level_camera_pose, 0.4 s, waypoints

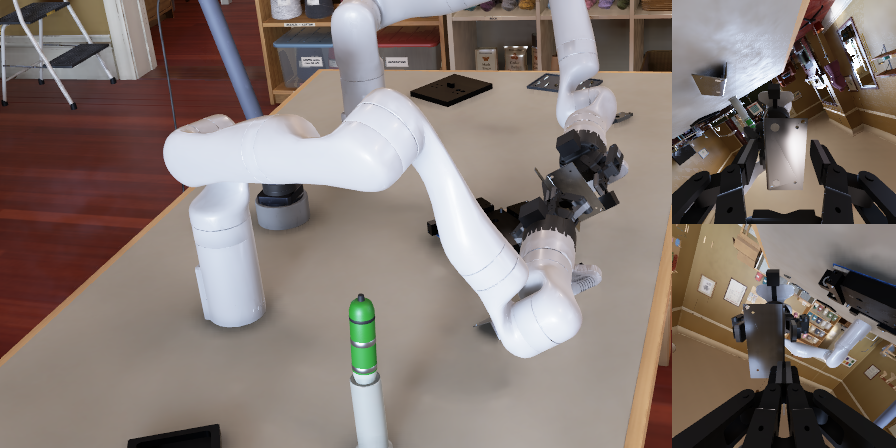R 248 695 1406, 24 -6 97, -83 51 24, 1. L 298 712 1455, -24 7 -97, 83 -51 -24, 59. Camera 851, -5 44 90, 99 12 0
R562674601524494597417551524001 L574678614476507403583449476059

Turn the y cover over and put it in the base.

R562674601524494597417551524000 L575678614476507403583449476019
